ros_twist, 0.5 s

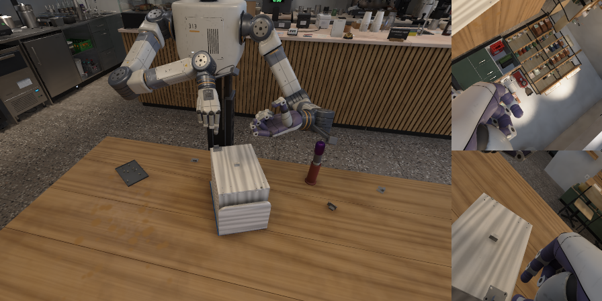R 458 122 282, 5 6 -100, 95 32 6, 7, tips 15 31 124, 15 63 125, 7 43 74, -10 40 66, -22 39 60. L 559 282 423, 35 -58 74, -29 68 67, 33, tips 15 -14 109, 15 -80 110, 7 -44 74, -10 -40 66, -21 -39 59. Base. Camera 1103 301 712, -77 -17 -62, -21 98 0

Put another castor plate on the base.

right_twist: {linear: {x: 0.000, y: 0.000, z: 0.000}, angular: {x: 0.00, y: 0.00, z: 0.00}}
right_gripper: {position: 0.007}
right_thumb: {thumb_x: 0.000, thumb_y: 0.000, thumb_z: 0.000}
right_index: {index_x: 0.000, index_y: 0.000, index_z: 0.000}
right_middle: {middle_x: 0.000, middle_y: 0.000, middle_z: 0.000}
right_ring: {ring_x: 0.000, ring_y: 0.000, ring_z: 0.000}
right_little: {little_x: 0.000, little_y: 0.000, little_z: 0.000}
left_twist: {linear: {x: 0.000, y: 0.000, z: 0.000}, angular: {x: 0.00, y: 0.00, z: 0.00}}
left_gripper: {position: 0.033}
left_thumb: {thumb_x: 0.000, thumb_y: 0.000, thumb_z: 0.000}
left_index: {index_x: 0.000, index_y: 0.000, index_z: 0.000}
left_middle: {middle_x: 0.000, middle_y: 0.000, middle_z: 0.000}
left_ring: {ring_x: 0.000, ring_y: 0.000, ring_z: 0.000}
left_little: {little_x: 0.000, little_y: 0.000, little_z: 0.000}
cmd_vel: {linear: {x: 0.000, y: 0.086}, angular: {z: 0.000}}
